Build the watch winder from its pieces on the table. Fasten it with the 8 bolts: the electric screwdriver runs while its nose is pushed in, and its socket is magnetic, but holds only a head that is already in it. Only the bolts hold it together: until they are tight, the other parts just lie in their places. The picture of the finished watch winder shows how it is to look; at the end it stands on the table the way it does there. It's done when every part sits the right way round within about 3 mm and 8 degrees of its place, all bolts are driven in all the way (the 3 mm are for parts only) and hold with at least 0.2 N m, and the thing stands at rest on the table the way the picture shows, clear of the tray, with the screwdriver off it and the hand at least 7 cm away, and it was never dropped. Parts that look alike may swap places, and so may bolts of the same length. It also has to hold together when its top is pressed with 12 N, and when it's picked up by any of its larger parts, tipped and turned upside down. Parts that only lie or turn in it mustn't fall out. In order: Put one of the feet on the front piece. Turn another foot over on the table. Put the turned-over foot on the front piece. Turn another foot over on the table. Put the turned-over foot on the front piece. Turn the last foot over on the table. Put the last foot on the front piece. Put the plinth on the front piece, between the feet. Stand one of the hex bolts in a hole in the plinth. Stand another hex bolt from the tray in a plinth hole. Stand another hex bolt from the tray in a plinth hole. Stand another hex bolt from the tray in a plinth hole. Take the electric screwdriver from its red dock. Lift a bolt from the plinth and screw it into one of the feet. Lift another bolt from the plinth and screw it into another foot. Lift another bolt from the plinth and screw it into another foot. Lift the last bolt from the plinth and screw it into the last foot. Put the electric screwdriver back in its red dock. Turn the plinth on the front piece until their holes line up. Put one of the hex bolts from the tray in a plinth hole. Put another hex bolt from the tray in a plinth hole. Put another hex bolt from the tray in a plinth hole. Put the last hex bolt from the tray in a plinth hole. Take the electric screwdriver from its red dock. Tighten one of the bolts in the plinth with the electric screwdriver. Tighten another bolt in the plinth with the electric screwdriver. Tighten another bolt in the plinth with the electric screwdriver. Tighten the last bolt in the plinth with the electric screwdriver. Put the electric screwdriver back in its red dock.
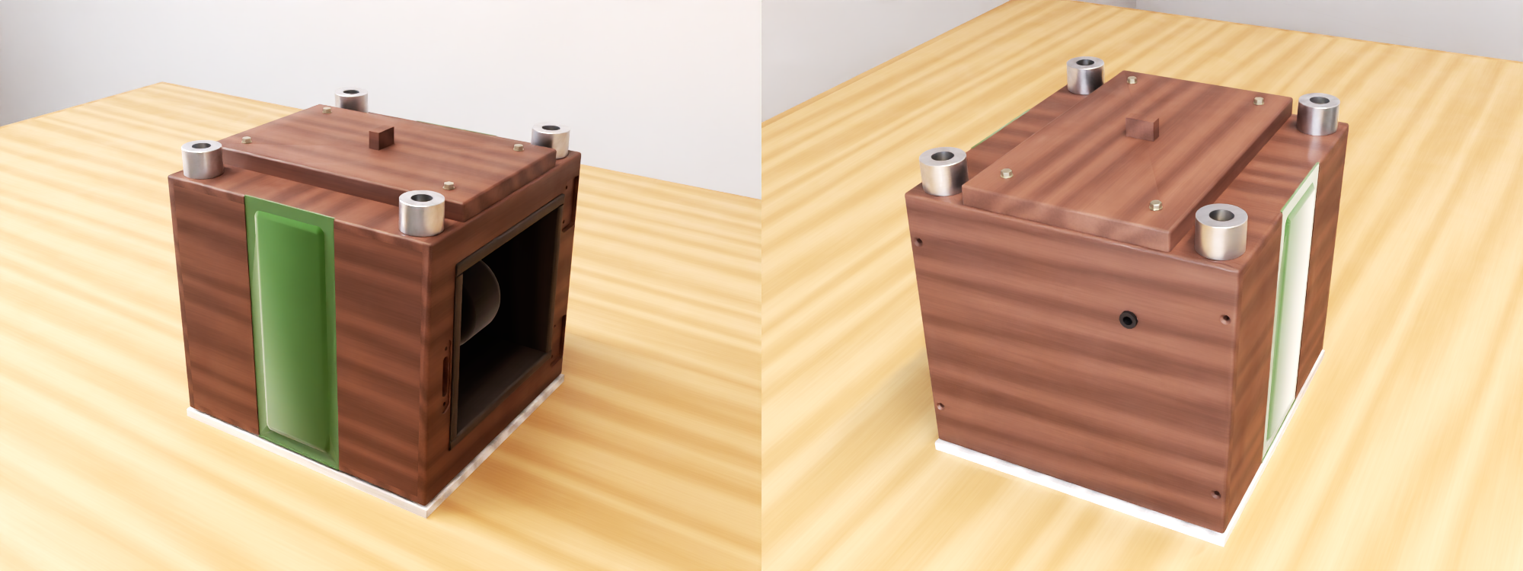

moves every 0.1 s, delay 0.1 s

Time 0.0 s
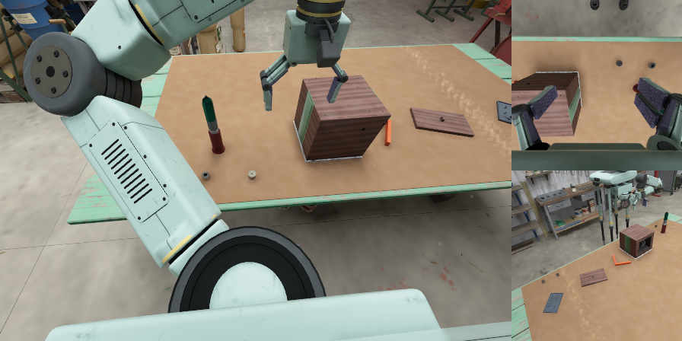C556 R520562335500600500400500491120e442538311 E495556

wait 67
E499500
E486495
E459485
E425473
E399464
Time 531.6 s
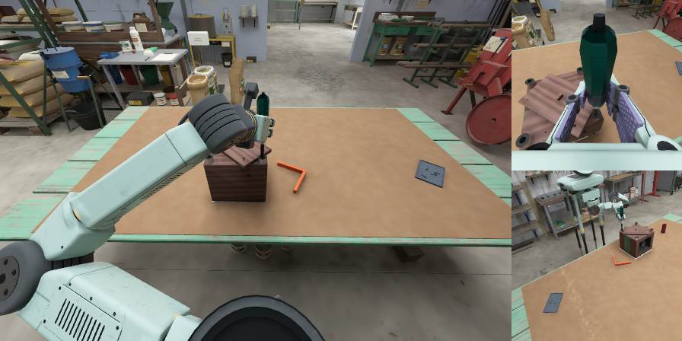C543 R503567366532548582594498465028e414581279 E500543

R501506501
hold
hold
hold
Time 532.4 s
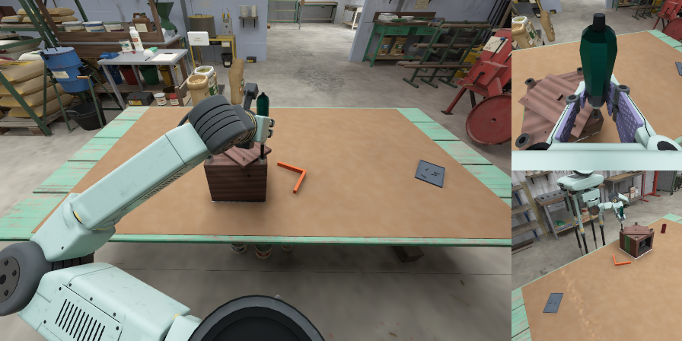C543 R503567366532548582594498465028e414581279 E500543

hold
hold
hold
Re507522514
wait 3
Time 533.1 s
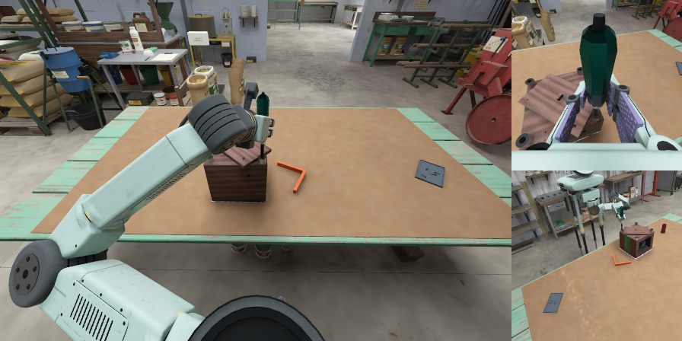C543 R503567366531548582594498465028e415586282 E500543

hold
hold
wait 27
R501503501
R501498501
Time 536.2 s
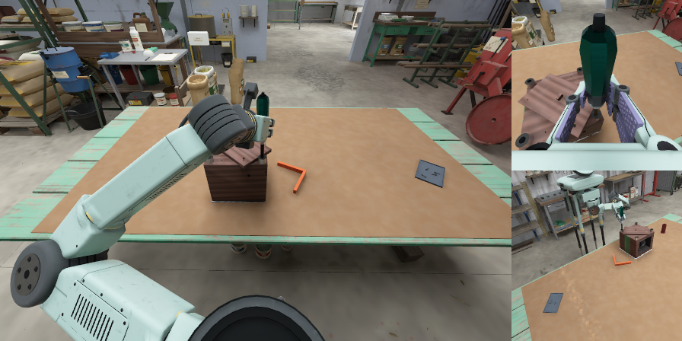C543 R503567366532548582594498465028e415587282 E500543

R500490500
R500483500
R493475500
R485476499
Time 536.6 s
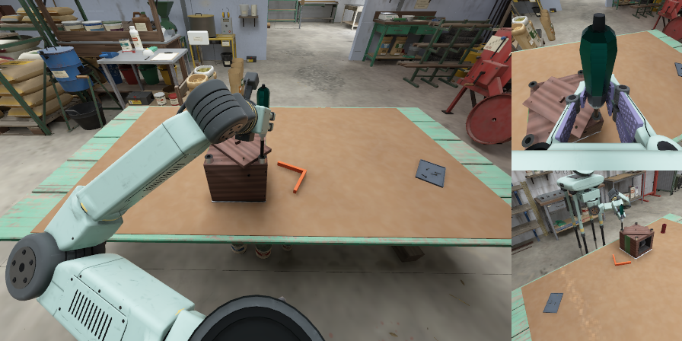C543 R503561366531549581594499465028e416582284 E500543

R476483500
R472493500
R476499500
R485500500
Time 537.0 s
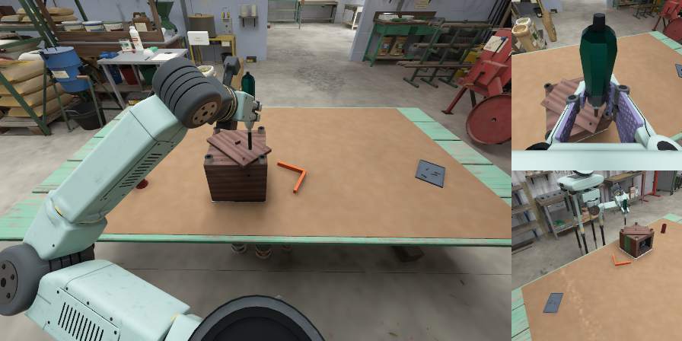C543 R493556366531549581594499465028e414581279 E500543

R491499500
R494500500
R497500500
R499500500
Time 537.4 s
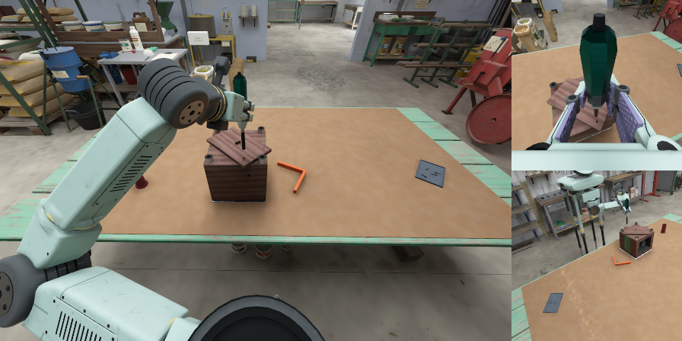C543 R489556366531549581594499465028e413584276 E500543

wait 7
R500500499
R500502498
R500504497
R500506496
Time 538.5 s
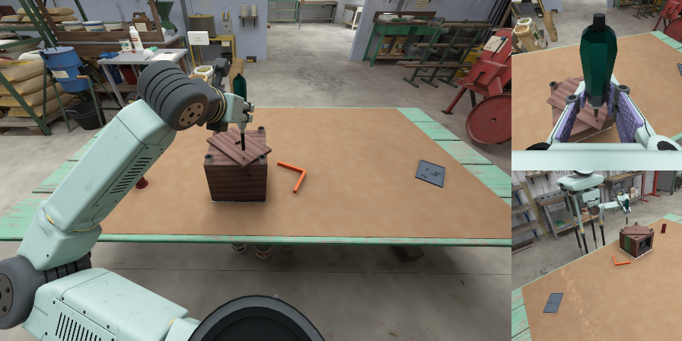C543 R489557366531549582594499465028e413584276 E500543

R500507495
R500506495
R500506496
R500506498
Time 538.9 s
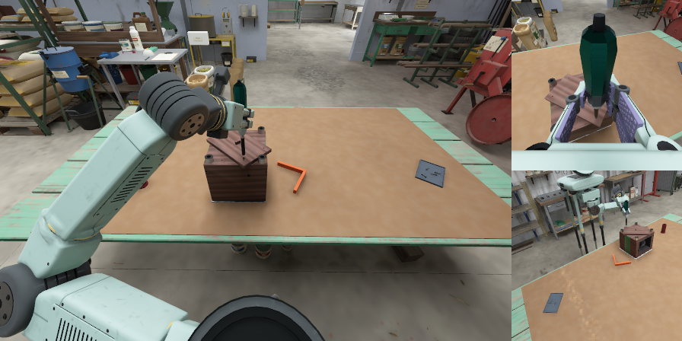C543 R489560364531549582594499465028e412587274 E500543

R500506499
R500504500
R500503500
R500503500
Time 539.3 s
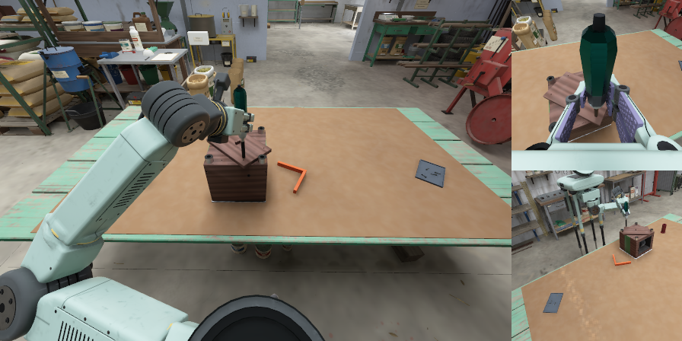C543 R489562364531549582594499465028e412589273 E500543

hold
hold
hold
hold
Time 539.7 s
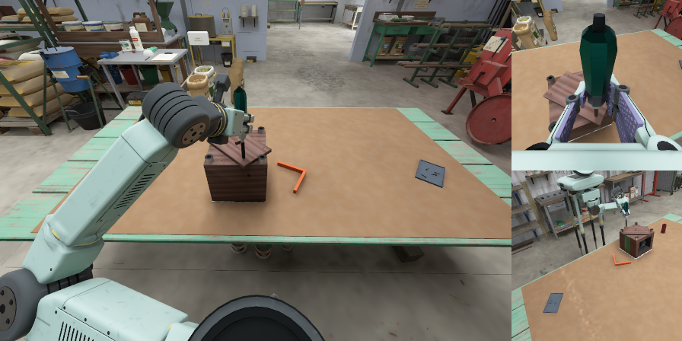C543 R489563364531549582594499465028e412589273 E500543

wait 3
R500502500
R500503500
R500504500
R500504500
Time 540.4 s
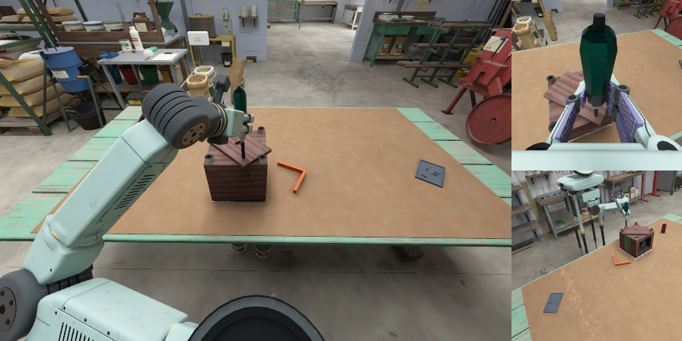C543 R489563364531549582594499465028e412590273 E500543

R501504501
R501503501
hold
hold
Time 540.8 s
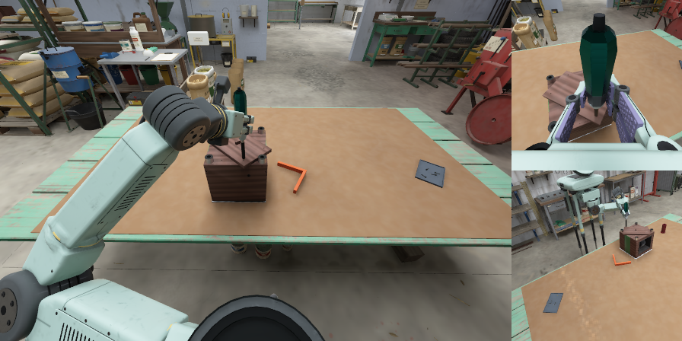C543 R489563364531548582594499465028e412590273 E500543

R500500500
R500499500
hold
R500499500
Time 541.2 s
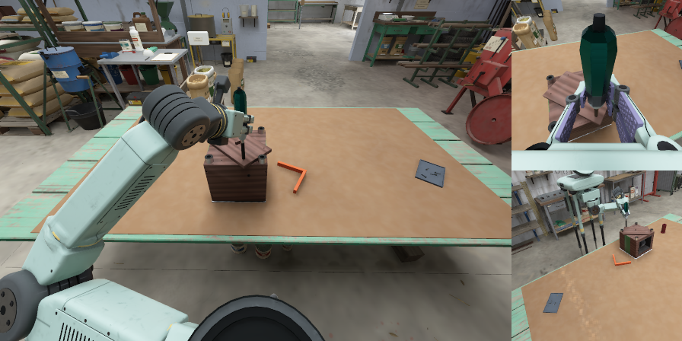C543 R489563364531549582594499465028e412590273 E500543

hold
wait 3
R500499500
R500496500
R500492500
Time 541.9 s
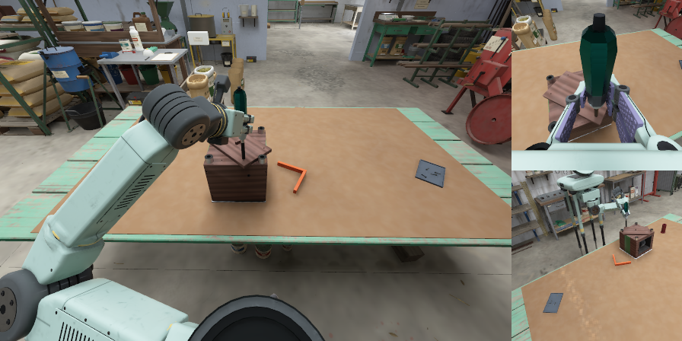C543 R489563364531549581594499465028e412590273 E500543

R500487500
R497484500
R485485501
R473489503
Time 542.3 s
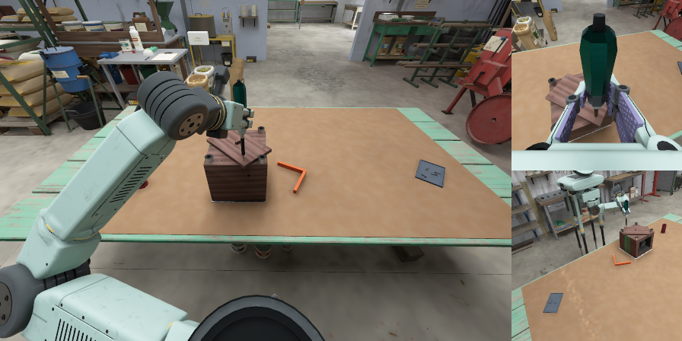C543 R489558364531549581594499465028e412586274 E500543

R464495504
R462499504
R462501504
R467500504
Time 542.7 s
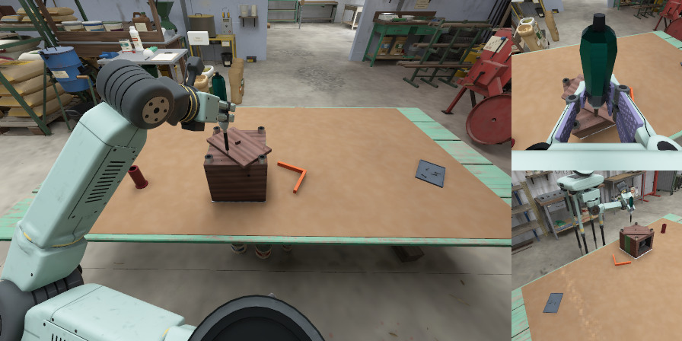C543 R475556365531549581594499465028e411589269 E500543

R476500503
R484500501
R491500500
R494499500
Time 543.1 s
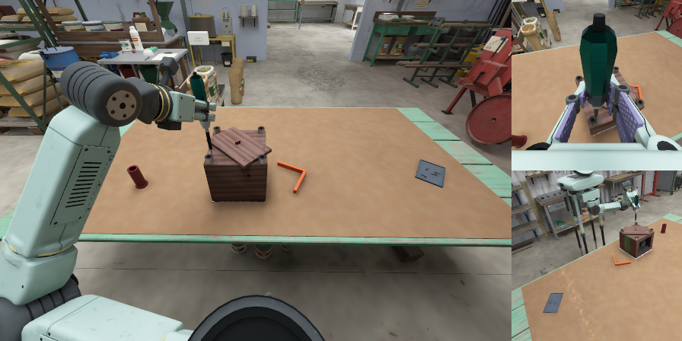C543 R464556367531549581594499465028e411592265 E500543

hold
hold
hold
hold
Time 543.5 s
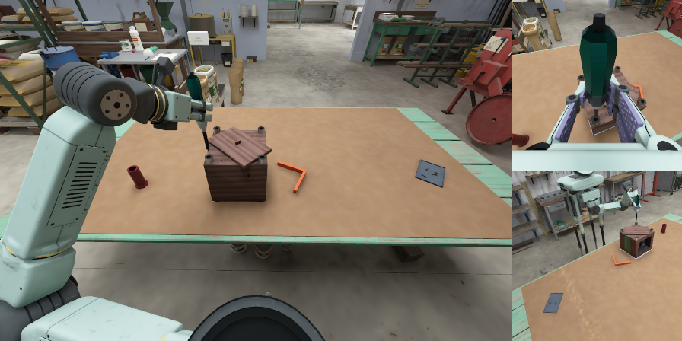C543 R463556367531549581594499465028e411593265 E500543

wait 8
R499501499
R499502499
R499504499
R499504499
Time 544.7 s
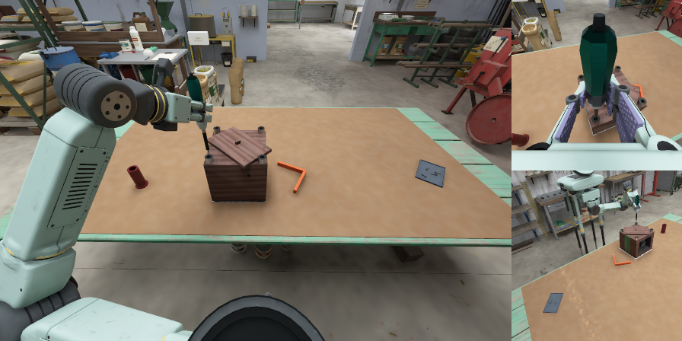C543 R462557367531549582594499465028e411593265 E500543

R499505499
R500505499
R500505499
R500504499
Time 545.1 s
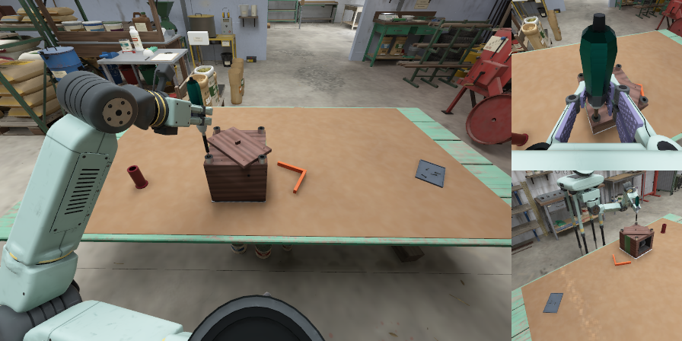C543 R462559366531549582594499465028e411595264 E500543

R500504500
R500505500
R499505500
R500505500
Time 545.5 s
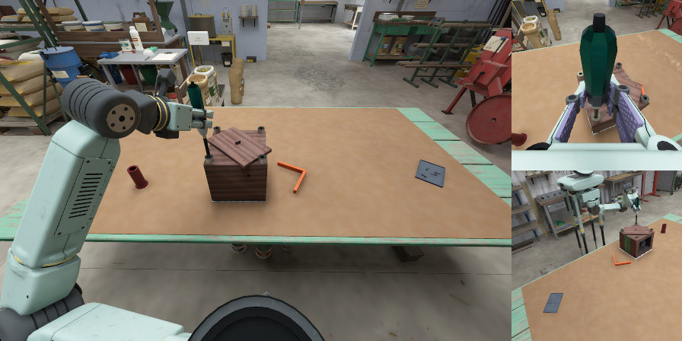C543 R462561366531549582594499465028e411597263 E500543

R500505500
R500505499
R500505499
R500505499
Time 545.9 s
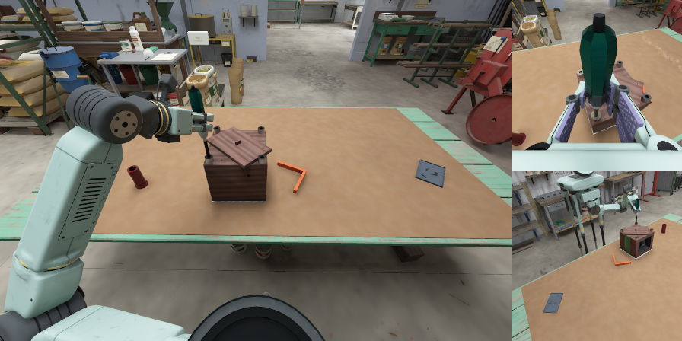C543 R462564366531549582594499465028e411599262 E500543

R500499500
hold
hold
hold
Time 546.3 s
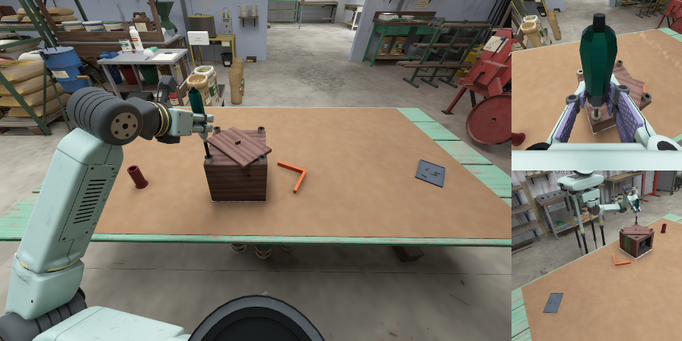C543 R462564366531549581594499465028e412599262 E500543

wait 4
R500500499
hold
R500500499
hold
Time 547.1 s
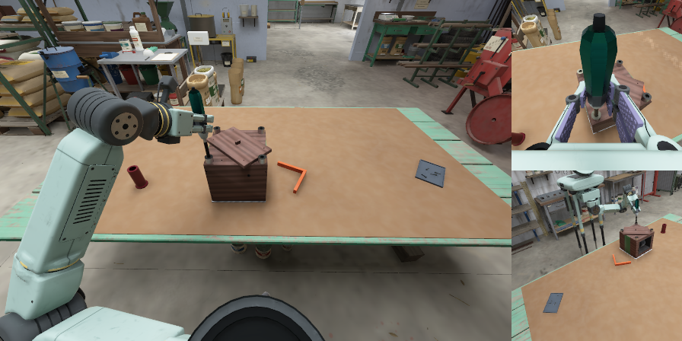C543 R462564366531549582594499465028e412600262 E500543

hold
R500499500
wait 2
R499500500
R499500499
hold
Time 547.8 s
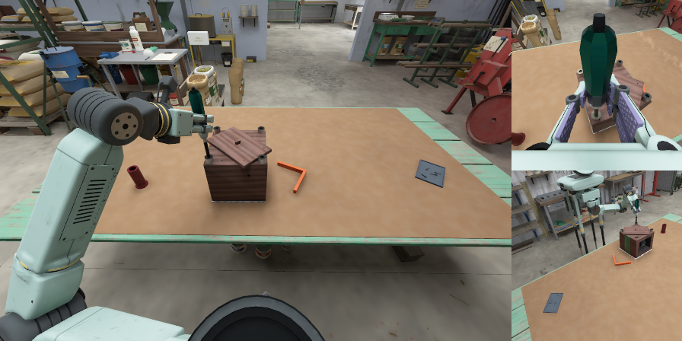C543 R462564366531549581594499465028e412600262 E500543

R500499499
R501499499500500500500
R502499500
hold
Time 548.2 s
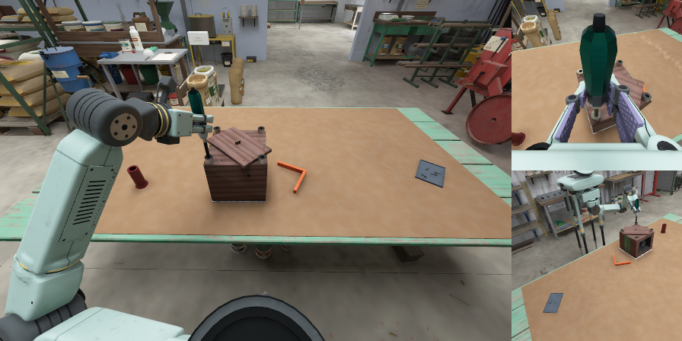C543 R462564366531549582594499465028e412600262 E500543

R501500502
R499500502
R498500501
R498500500
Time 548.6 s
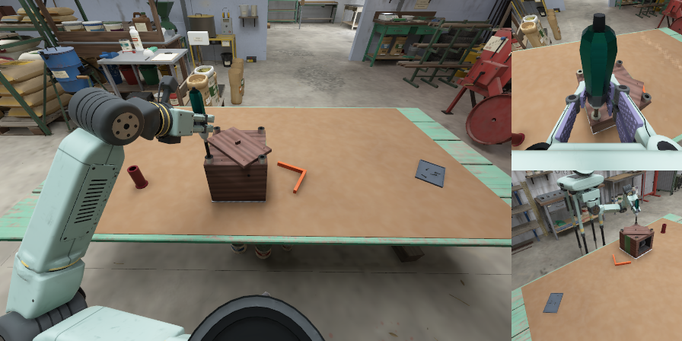C543 R462564366531549581594498465028e412599262 E500543

R499500499
R501500498
R501501499
hold
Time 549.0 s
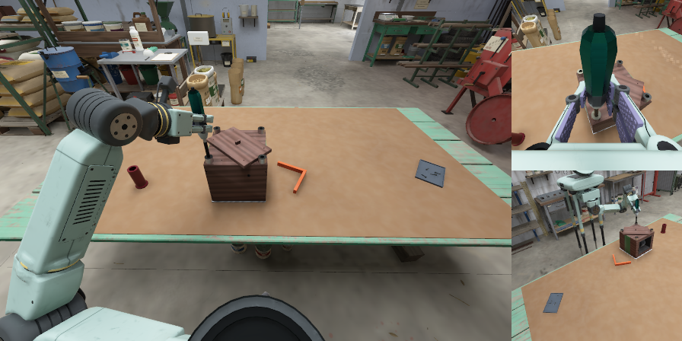C543 R462564366531549582594499465028e412600262 E500543

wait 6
R500502500
R500503500
R500504501
R500504501
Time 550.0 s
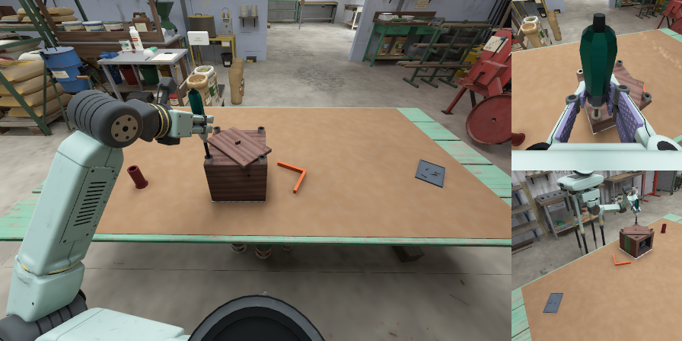C543 R462565366531548582594499465028e412601262 E500543

hold
R500504501
hold
R500504501
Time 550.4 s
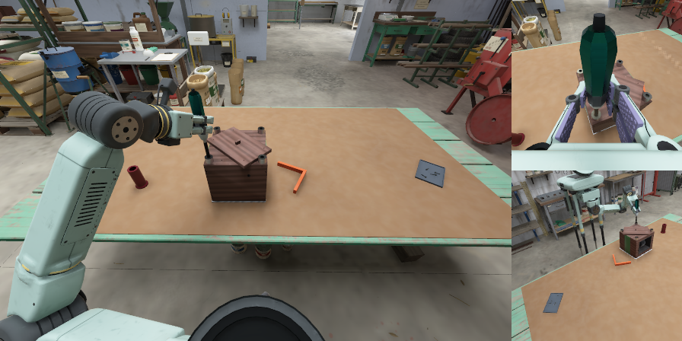C543 R462565366531548582594499465028e412601262 E500543

R500504501
R500505501
hold
hold
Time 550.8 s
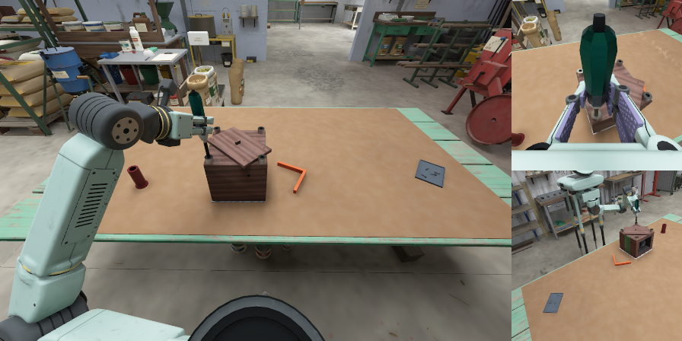C543 R462565366531548582594499465028e412602261 E500543

R500504501
hold
R500505501
hold
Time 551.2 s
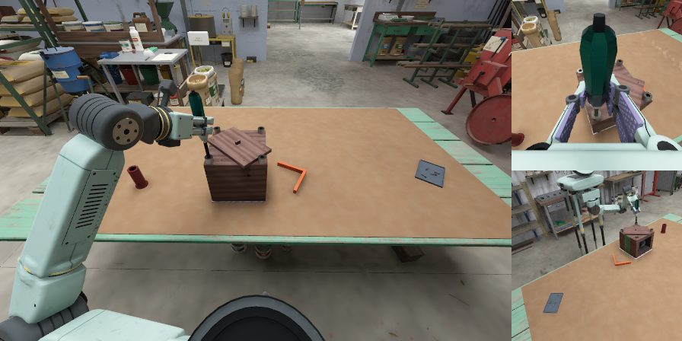C543 R462566366531548582594499465028e412602261 E500543

hold
hold
R501505501
hold
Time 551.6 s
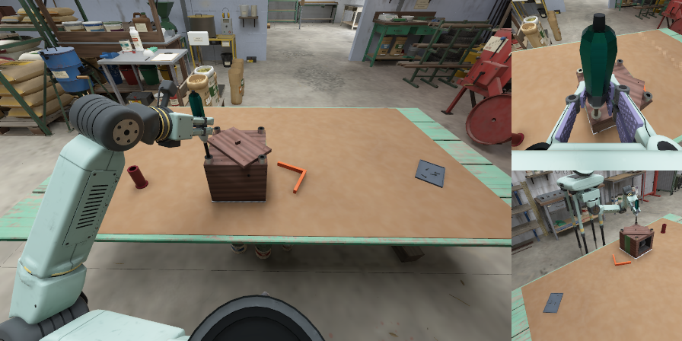C543 R462566366531548582594499465028e412602261 E500543

hold
R500505501
hold
hold
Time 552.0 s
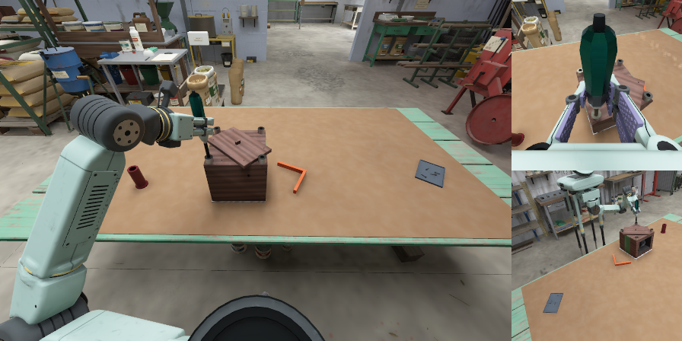C543 R462566366531548582594499465028e412602261 E500543

R500505501
hold
hold
hold
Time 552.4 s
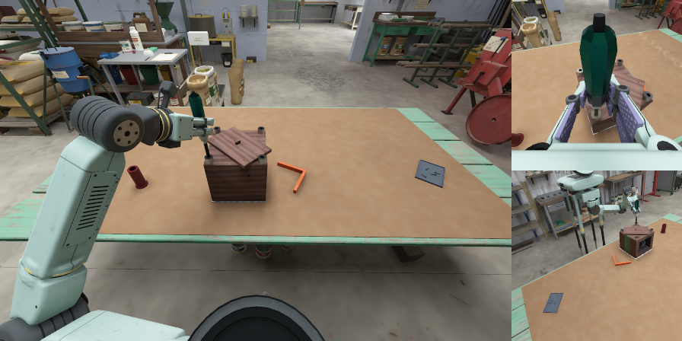C543 R462566366531548582594499465028e412602261 E500543

R500505501
hold
hold
R501505501
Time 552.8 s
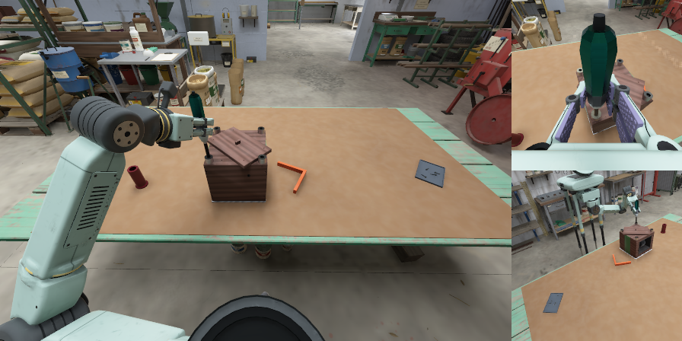C543 R462566366531548582594499465028e412603261 E500543

hold
R500505501
R500505501
hold
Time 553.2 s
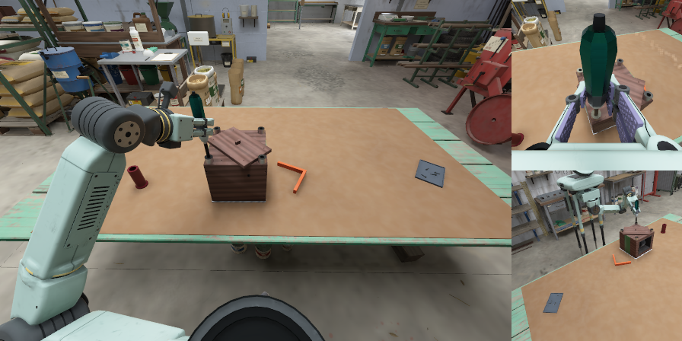C543 R462566366531548582594499465028e412603261 E500543

hold
R500505501
hold
R500505501
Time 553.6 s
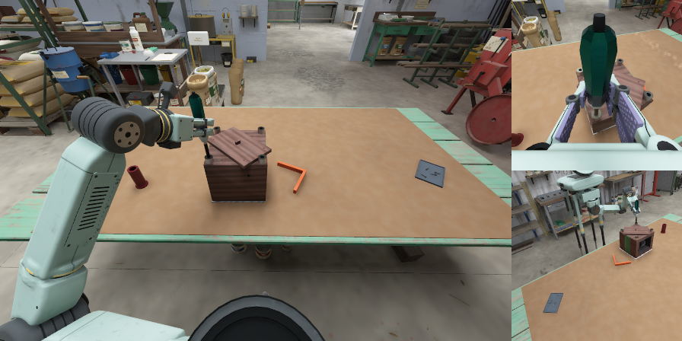C543 R462567366531548582594499465028e412603261 E500543

hold
R501505501
hold
R500505501
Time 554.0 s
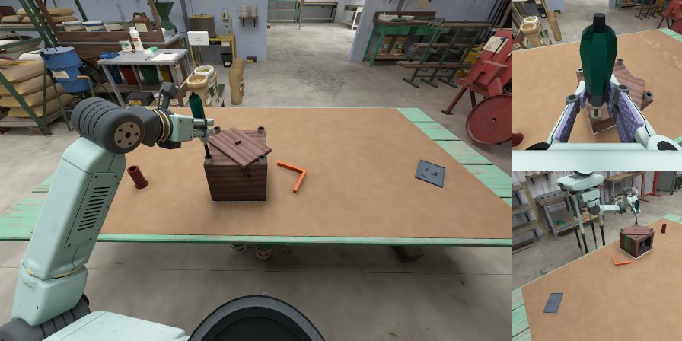C543 R462567366531548582594499465028e412603261 E500543

R500505501
hold
hold
R500506501
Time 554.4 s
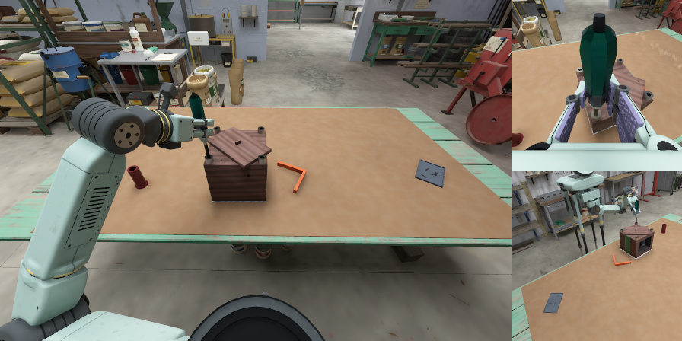C543 R462567366531548582594499465028e412603261 E500543

hold
hold
hold
R501505501
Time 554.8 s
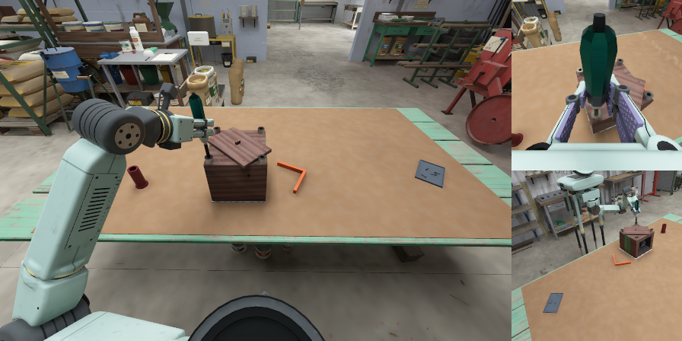C543 R462567366531547582594499465028e412603261 E500543

hold
hold
Re496490490
hold
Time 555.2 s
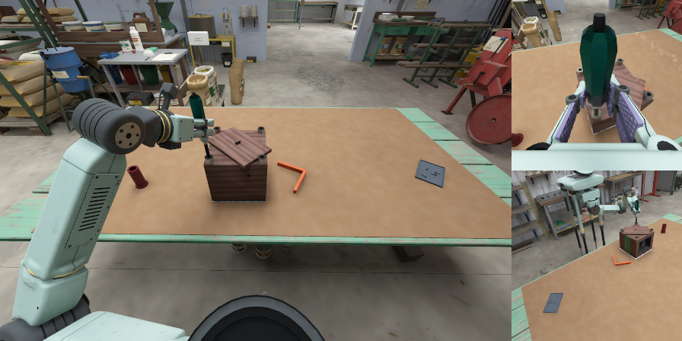C543 R462567366531547582594499465028e412603261 E500543

hold
hold
hold
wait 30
R500502501
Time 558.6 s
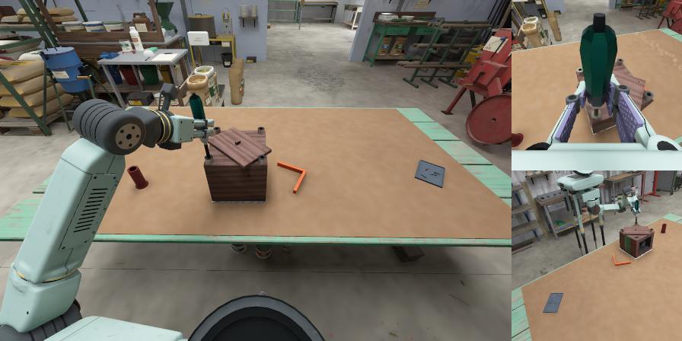C543 R462567366531547582594499465028e411601258 E500543

R501498501
R501492501
R500487500
R500479500
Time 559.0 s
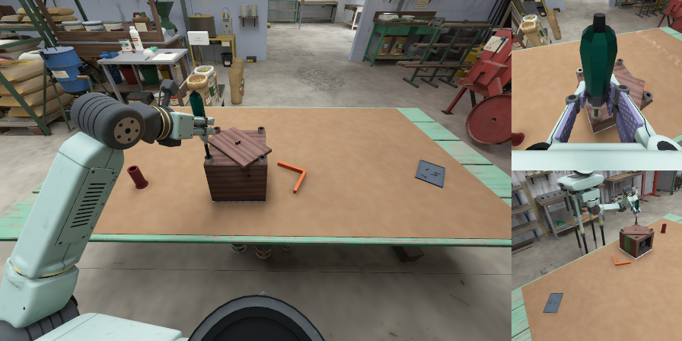C543 R462564366531549581594499465028e411597259 E500543

R500477500
R497479501
R492483501
R478494503501499500500
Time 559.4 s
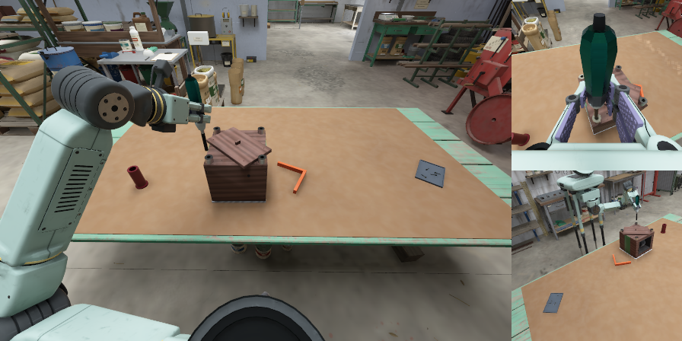C543 R461556366531549581594499465028e410591261 E500543

R464504507
R455512509500498500500
R455514510
R454515511500498500500
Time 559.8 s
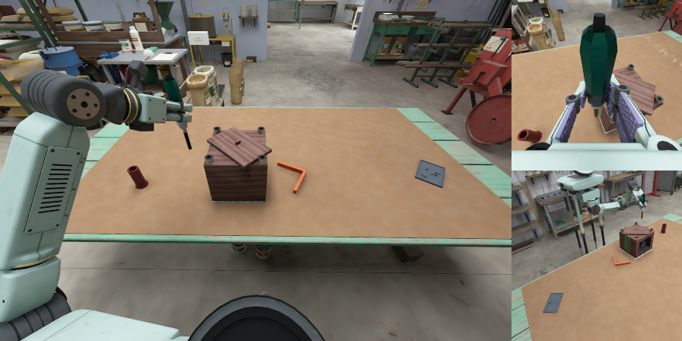C543 R446559370530549582594499466028e410594259 E500543

R454516511
R453517512500498500500
R455517511
R454518511500498500500
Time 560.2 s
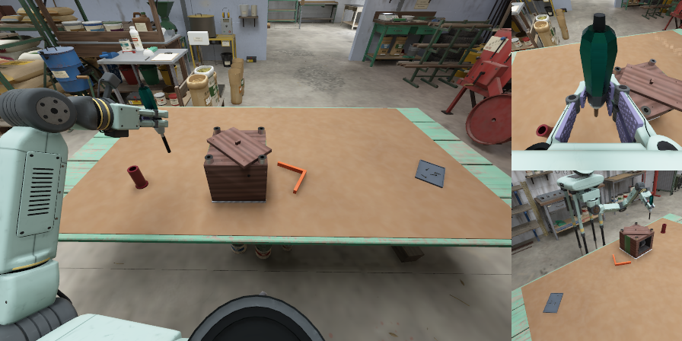C543 R426566375529549583595498468028e411598258 E500543

R454518510501498500500
R454518510501497501500
R456518509
R456520510500498500500
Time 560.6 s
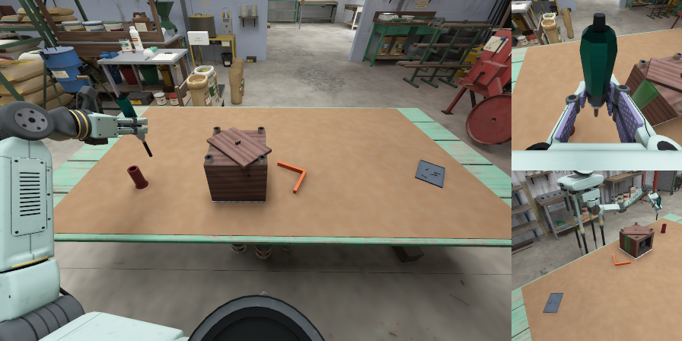C543 R406574379526548584596499471028e411601260 E500543

R457522510500498500500
R459521509500498500500
R464518508
R474514506
